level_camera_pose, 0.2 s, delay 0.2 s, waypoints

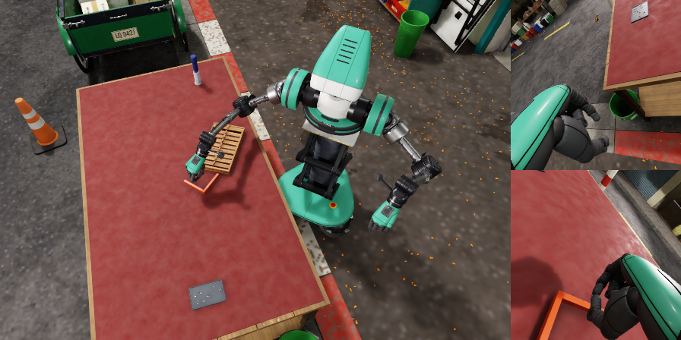R -310 1489 968, -5 100 -7, -63 -8 -77, 0, tips 17 39 106, 19 52 108, 7 43 71, -10 40 64, -21 39 57. L 448 1317 627, -1 100 0, 67 0 74, 14, tips 15 -26 124, 15 -67 126, 6 -43 75, -10 -40 66, -21 -39 59. Base. Camera 1579, -1 83 56, 100 2 0
R422872492495600493437492423000t500500500i500500500m500500500r500500500l500500500 L612829407499600500567500574014t500500500i500500500m500500500r500500500l500500500 B500500500

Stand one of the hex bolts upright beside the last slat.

R426873515496600492441491420000t500500499i500499499 L612829407499600500567501574014i500500499
